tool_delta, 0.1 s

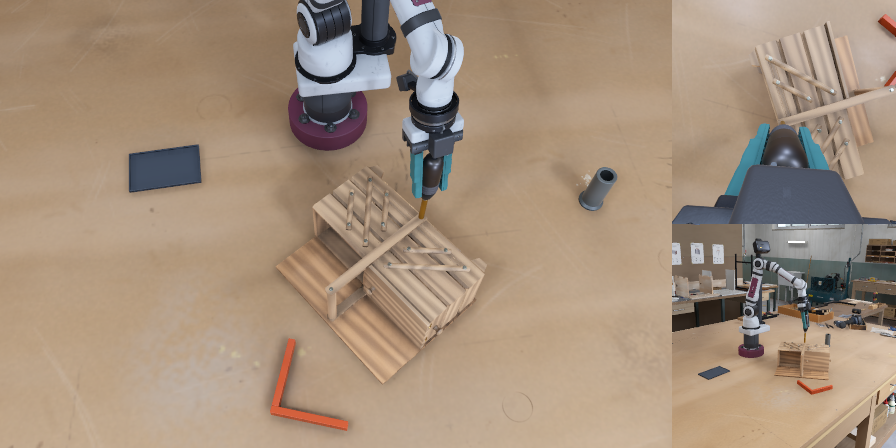R 141 850 552, 6 98 -20, -95 0 -32, 33. Camera 1090, -1 87 49, 100 1 0

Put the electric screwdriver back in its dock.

R499500505501500500467
